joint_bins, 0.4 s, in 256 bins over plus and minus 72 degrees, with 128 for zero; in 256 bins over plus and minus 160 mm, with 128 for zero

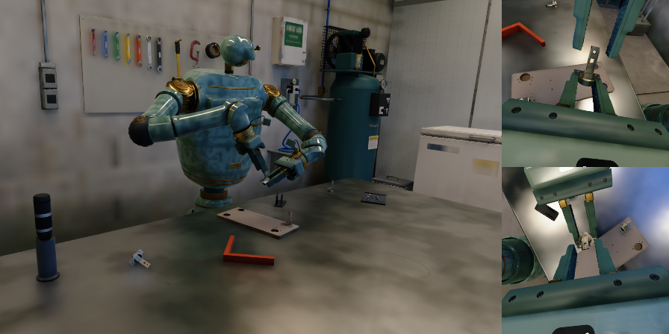R joints 67 52 -57 120 107 -90 12, 464 -146 182, 17 46 -87, 96 -27 4, 30. L joints 65 13 -68 78 122 -65 134, 473 -120 129, -21 -84 -49, -96 27 -4, 24. Torso joints 281. Base. Camera 1355 -1001 447, -72 66 -21, 66 75 4

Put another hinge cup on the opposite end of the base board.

126 126 127 127 124 129 128 71 128 128 128 128 128 128 128 0 128 128 128 128
